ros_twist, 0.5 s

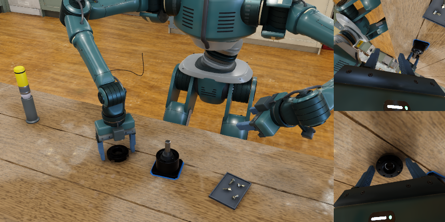R 481 -163 18, 0 0 -100, -71 70 0, 86. L 407 207 198, -51 -62 -60, 86 -36 -36, 52. Base. Camera 1140 262 676, -78 -31 -55, -37 93 1

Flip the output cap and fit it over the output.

right_twist: {linear: {x: -0.001, y: 0.000, z: 0.001}, angular: {x: 0.00, y: 0.00, z: 0.00}}
right_gripper: {position: 0.055}
left_twist: {linear: {x: 0.000, y: -0.009, z: 0.000}, angular: {x: -0.01, y: 0.03, z: 0.06}}
left_gripper: {position: 0.086}
cmd_vel: {linear: {x: 0.000, y: 0.000}, angular: {z: 0.000}}
